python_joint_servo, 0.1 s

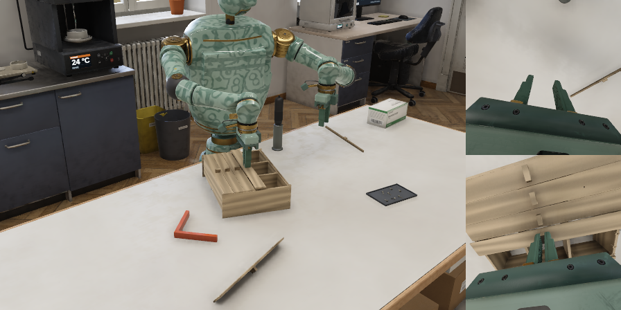R joints 88 16 -82 59 111 -106 -9, 615 -129 111, 0 0 -100, -100 8 0, 7. L joints 65 46 -49 110 129 -144 -31, 471 250 167, -1 0 -100, -64 77 0, 40. Torso joints 281. Base. Camera 2042 -697 834, -86 31 -41, 34 94 0
right.servo_j([1.528, 0.283, -1.436, 1.032, 1.943, -1.858, -0.158])
right.gripper.move(0.007)
left.servo_j([1.138, 0.798, -0.860, 1.922, 2.251, -2.511, -0.534])
left.gripper.move(0.040)
torso.move(0.281)
base.move(0.000, 0.000, 0.000)

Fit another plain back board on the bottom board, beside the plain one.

right.servo_j([1.528, 0.282, -1.436, 1.029, 1.942, -1.856, -0.161])
right.gripper.move(0.000)
